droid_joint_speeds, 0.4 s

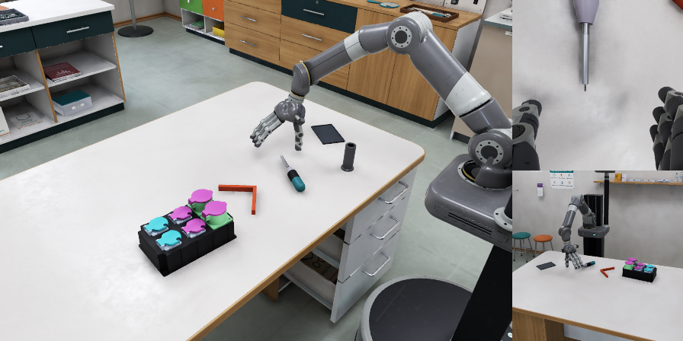R joints 0 47 2 81 8 50 -85, 750 90 66, 17 28 -94, 50 80 33, 152, tips 0 -91 176, 30 91 178, 0 90 178, -30 91 178. Torso joints 679. Base. Camera -129 1197 915, 55 -61 -57, -74 -67 1

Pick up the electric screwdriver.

[0.00, -0.01, 0.00, 0.02, 0.00, -0.01, 0.01, 0.02, 0.000, 0.021, -0.001, 0.000, -0.021, 0.000, 0.000, -0.021, 0.000, 0.000, -0.021, 0.000, 0.000, 0.000, 0.000, 0.000]
